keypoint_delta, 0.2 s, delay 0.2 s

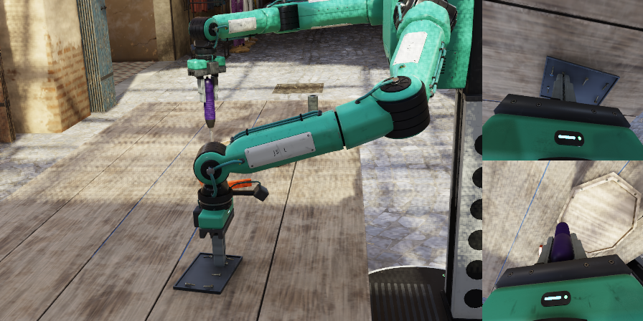R -120 390 1851, 0 100 -1, 81 1 58, 33. L -72 574 1120, 0 100 0, -19 0 -98, 2. Base. Camera 589, -2 31 95, 100 5 0

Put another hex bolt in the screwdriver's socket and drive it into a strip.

R500508495508500508492499497 L502475516504501509501500501 B500500500
